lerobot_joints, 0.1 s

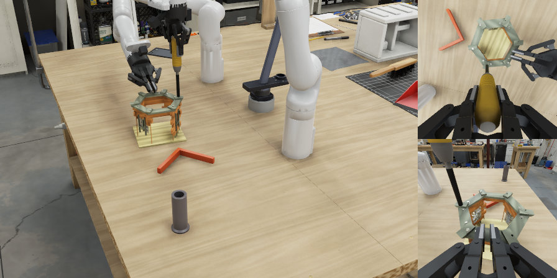R joints -43 77 -72 120 7 16 87, 422 -49 148, -3 91 -40, 100 3 0, 8. L joints 49 15 6 89 -1 76 -60, 355 37 309, 0 1 -100, 29 -96 -1, 30. Camera 864 1395 827, -36 -78 -51, -91 42 0
{"right_j1.pos": -42.6, "right_j2.pos": 77.3, "right_j3.pos": -71.7, "right_j4.pos": 119.9, "right_j5.pos": 6.9, "right_j6.pos": 16.1, "right_j7.pos": 87.3, "right_grip.pos": 9, "left_j1.pos": 49.4, "left_j2.pos": 15.1, "left_j3.pos": 6.1, "left_j4.pos": 88.7, "left_j5.pos": -1.5, "left_j6.pos": 76.3, "left_j7.pos": -59.8, "left_grip.pos": 35}

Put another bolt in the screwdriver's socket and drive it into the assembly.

{"right_j1.pos": -42.2, "right_j2.pos": 77.0, "right_j3.pos": -70.8, "right_j4.pos": 120.0, "right_j5.pos": 7.2, "right_j6.pos": 15.7, "right_j7.pos": 87.3, "right_grip.pos": 11, "left_j1.pos": 49.3, "left_j2.pos": 15.1, "left_j3.pos": 6.1, "left_j4.pos": 88.7, "left_j5.pos": -1.5, "left_j6.pos": 76.2, "left_j7.pos": -59.7, "left_grip.pos": 0}
